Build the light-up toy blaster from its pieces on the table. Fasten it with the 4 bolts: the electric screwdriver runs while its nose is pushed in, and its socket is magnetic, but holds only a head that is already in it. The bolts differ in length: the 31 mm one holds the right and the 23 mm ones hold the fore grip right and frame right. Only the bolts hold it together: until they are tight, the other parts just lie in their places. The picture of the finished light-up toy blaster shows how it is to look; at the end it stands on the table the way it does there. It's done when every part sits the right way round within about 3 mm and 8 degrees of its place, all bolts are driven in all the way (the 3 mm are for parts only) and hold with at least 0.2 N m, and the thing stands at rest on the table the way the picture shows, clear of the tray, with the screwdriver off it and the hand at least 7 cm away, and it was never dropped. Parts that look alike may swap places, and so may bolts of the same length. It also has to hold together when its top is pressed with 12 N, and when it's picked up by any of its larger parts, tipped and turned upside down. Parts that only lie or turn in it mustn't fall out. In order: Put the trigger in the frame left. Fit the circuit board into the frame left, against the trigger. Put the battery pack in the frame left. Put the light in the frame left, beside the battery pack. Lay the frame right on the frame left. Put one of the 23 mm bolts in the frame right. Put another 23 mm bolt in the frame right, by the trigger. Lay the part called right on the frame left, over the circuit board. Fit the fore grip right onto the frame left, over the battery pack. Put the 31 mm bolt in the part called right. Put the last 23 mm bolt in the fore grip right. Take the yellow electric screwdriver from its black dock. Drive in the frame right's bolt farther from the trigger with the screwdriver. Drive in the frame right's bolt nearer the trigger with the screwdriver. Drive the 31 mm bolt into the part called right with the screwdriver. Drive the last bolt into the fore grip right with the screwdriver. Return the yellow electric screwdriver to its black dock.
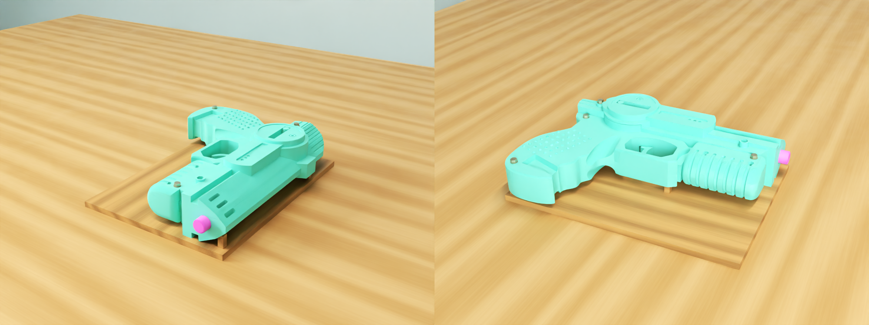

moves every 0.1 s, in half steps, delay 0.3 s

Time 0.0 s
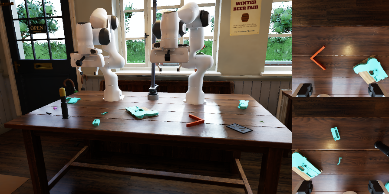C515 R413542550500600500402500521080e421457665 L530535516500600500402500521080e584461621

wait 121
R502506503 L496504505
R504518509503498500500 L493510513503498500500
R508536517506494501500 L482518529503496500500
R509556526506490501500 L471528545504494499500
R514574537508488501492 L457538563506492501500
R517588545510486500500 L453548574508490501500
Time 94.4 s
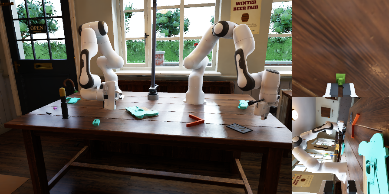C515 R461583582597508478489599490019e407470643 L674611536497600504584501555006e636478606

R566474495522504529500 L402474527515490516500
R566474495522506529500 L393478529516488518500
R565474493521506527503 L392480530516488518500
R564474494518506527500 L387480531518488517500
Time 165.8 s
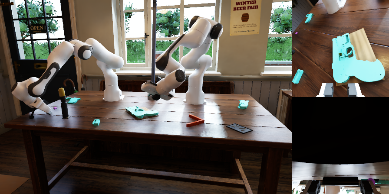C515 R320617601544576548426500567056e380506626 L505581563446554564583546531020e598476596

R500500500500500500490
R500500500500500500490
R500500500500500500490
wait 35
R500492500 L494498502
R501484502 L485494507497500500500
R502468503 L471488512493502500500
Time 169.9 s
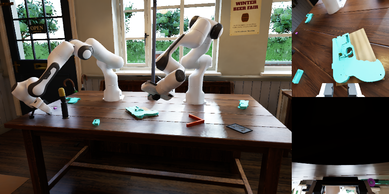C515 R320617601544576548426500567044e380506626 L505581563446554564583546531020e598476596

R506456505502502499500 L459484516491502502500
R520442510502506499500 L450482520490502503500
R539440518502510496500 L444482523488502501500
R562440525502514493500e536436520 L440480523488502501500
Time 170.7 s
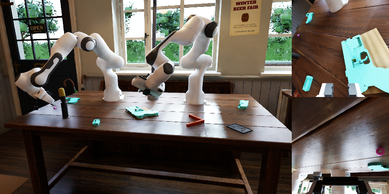C515 R333599607551573544434501575044e388488632 L488575570446560559583551524020e591473599

R597442531506524488500 L438478527488502501500
R599444530507526487500 L438478525488502501500
R597446529509526486500 L440478523487502500500
R598452526509526486500 L441480525487504500500
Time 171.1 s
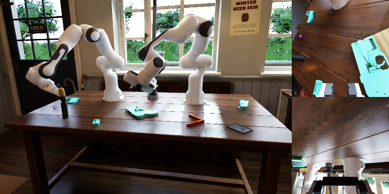C515 R353587614564568537448502585044e396474643 L475570576447565554583553518020e585472602

R597456521511526484500 L441486525488502501500
R599460515512528483500 L444496525490502503500
R600462509511528481500 L451506528491502502500
R605466503513530480500 L461514522
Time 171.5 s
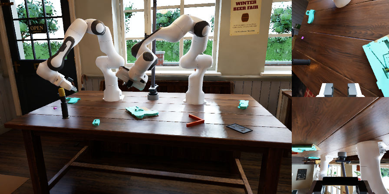C515 R371578619575560529463501593044e401465653 L464566580448569550583554511020e581472603

R610472496514530479500 L472520519
R611478488516530475500 L483520513
R610482479516530475500 L489514511
R604490468518530474500 L495508504
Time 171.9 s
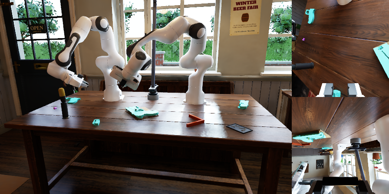C515 R393571621586548517484495599044e405459666 L454568585448571548583555508020e575474602

R600498456518530474500
R598508450519528473500
R596514444518528471500
R588524438518526471500
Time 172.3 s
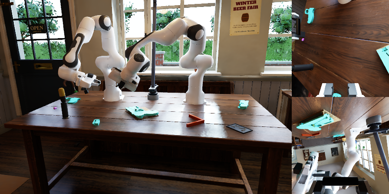C515 R415568616595530503502484599044e409457672 L452570587448571548583556508020e573476601

R580530434518524471500
R571532438516520475500
R559528445514518479500
R541520458511514484500
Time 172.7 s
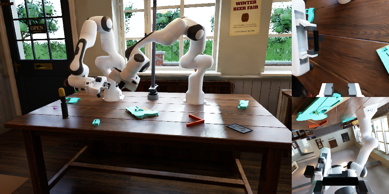C515 R437572602599509486516466593044e412461656 L452570587448571548583556508020e573476601

R524514472507510490500
R511508484
hold
R502500499
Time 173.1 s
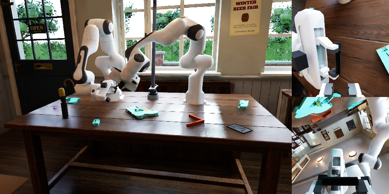C515 R446576593598499478519458588044e414466647 L452570587448571548583556508020e573476601

hold
hold
hold
hold
hold
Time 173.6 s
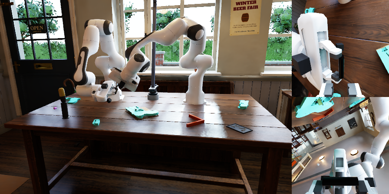C515 R447577592597498477520457588044e414467645 L452570587448571548583556508020e573476601

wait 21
L498502504
L495508506
L491516512498498501500
L488522514500496503500
L486524518
L485524517
L485520514
